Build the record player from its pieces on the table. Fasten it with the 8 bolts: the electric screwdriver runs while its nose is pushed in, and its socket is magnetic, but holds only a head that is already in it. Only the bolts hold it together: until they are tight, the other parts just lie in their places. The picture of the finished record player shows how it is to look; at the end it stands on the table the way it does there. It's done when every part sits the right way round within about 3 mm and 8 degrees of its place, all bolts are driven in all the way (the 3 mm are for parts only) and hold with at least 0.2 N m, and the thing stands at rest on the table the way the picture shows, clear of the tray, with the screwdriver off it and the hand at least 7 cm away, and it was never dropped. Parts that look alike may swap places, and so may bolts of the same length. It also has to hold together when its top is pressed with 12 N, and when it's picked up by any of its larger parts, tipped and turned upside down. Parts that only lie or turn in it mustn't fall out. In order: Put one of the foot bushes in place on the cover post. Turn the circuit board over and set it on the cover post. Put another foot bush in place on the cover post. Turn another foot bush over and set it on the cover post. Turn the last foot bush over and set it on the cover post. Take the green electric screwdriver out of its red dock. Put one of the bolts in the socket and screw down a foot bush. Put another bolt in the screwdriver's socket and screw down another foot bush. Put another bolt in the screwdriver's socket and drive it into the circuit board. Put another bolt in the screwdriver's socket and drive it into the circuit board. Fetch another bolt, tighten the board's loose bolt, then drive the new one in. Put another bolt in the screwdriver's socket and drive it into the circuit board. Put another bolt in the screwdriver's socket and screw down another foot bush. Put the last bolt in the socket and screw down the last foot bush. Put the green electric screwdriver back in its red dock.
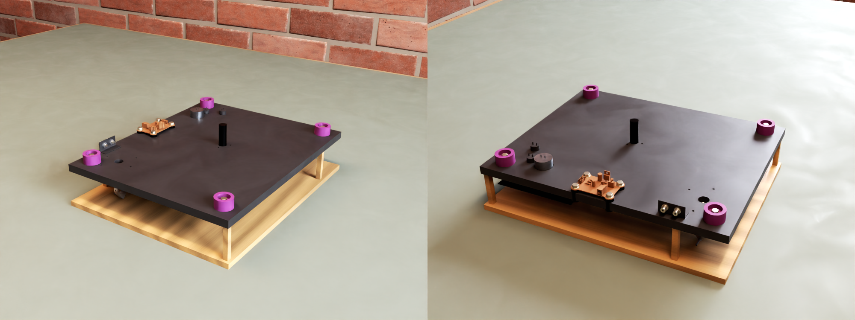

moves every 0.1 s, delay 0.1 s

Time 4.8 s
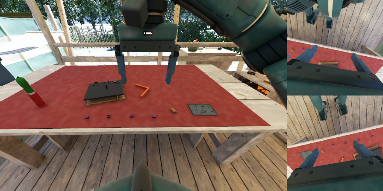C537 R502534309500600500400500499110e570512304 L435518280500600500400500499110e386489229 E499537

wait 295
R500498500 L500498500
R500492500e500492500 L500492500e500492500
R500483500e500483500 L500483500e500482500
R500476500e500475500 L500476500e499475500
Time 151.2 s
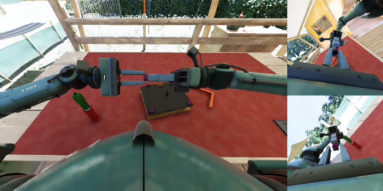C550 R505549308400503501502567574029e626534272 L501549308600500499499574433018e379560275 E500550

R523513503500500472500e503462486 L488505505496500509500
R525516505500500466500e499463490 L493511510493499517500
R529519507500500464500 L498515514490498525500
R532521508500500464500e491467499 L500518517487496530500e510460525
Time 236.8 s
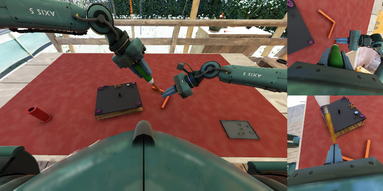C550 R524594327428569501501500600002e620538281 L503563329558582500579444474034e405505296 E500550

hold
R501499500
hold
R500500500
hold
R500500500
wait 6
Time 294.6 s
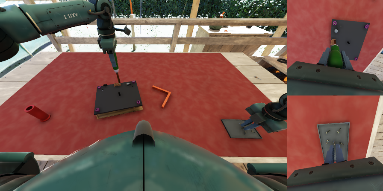C550 R624616295500600500513500401008e634539224 L463571362500600500508500400034e414519305 E500550

hold
hold
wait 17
R500502500 L500500500
R500506500500501500500 L500503501
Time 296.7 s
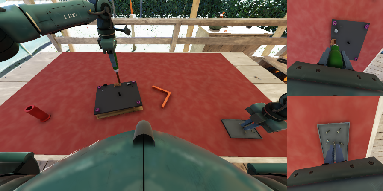C550 R624616295500600500513500401008e634539224 L463571362500600500508500400034e414519305 E500550

R500510501 L500505502
R500510501500501500500
R500508501 L500501500
R500506500
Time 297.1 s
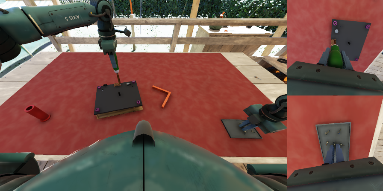C550 R624620296500600500512500401008e634539226 L463572363500600500508500400034e414520306 E500550

R500504499
R500502500
hold
R500501500500500500492
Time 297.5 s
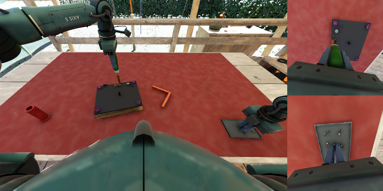C550 R624621296500600500512500401008e634539227 L463573363500600500508500400034e414520306 E500550

hold
hold
hold
hold
hold
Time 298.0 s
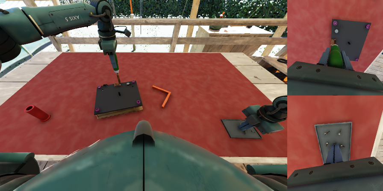C550 R624621296500600500512500401002e634539227 L463573363500600500508500400034e414520306 E500550

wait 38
L501499500
L502500500500500501500
L502502500
L501503500
L500503500
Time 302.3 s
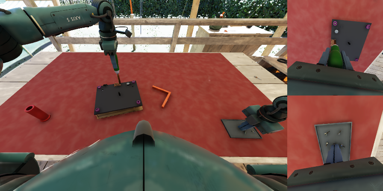C550 R624621296500600500512500401002e634539227 L464573363499600500508500400034e415520306 E500550

L500503500
L500503500
L501503500
L501502500
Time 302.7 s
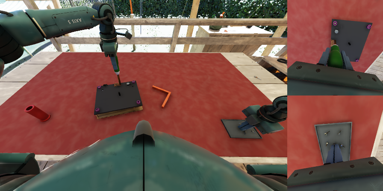C550 R624621296500600500512500401002e634539227 L464575363499600499508500400034e414521306 E500550

R500500500 L500499500
hold
hold
hold
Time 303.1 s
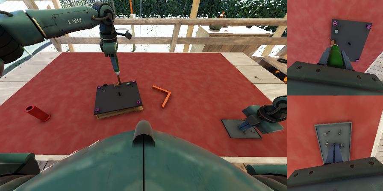C550 R624621296500600500512500401002e634539227 L464575363499600499508500400034e414521306 E500550

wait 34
L500500500
L500504500
L500508500
L500510500
L500509500
L500507500
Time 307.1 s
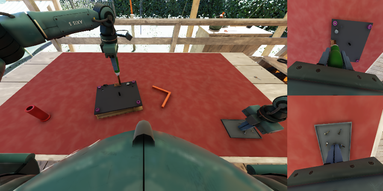C550 R624621296500600500512500401002e634539227 L464576363499600500508500400034e414522307 E500550

hold
hold
hold
hold
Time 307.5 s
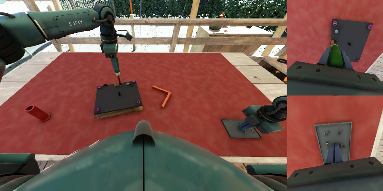C550 R624621296500600500512500401002e634539227 L464576363499600500508500400034e414522307 E500550

hold
hold
hold
hold
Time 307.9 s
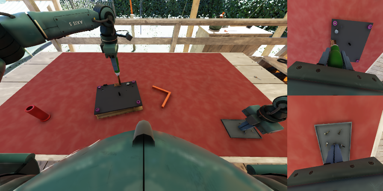C550 R624621296500600500512500401002e634539227 L464576363499600500508500400034e414522307 E500550

L500507500
hold
hold
hold
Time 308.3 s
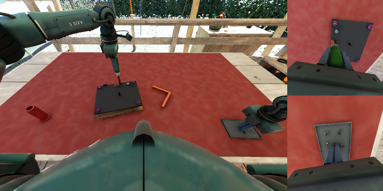C550 R624621296500600500512500401002e634539227 L464576363499600500508500400034e414522307 E500550

hold
hold
hold
Le497520503
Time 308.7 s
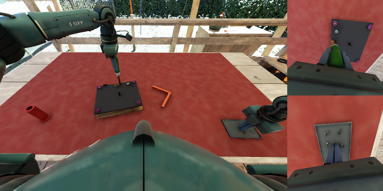C550 R624621296500600500512500401002e634539227 L464576363499600500508500400034e414522307 E500550

R500496500 L500502500
R500491500 L499499501499499499500
R500487500 L500497501
R499487500 L500499500500498500500
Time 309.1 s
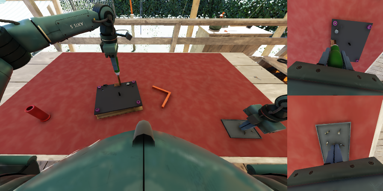C550 R624618296500600500512500401002e634539225 L463576363499600499509499400034e414526307 E500550

R499489500 L501498499501497500500
R500491500 L501498500501496500500
R500494500 L501497500500500500500
L500497500500504500500
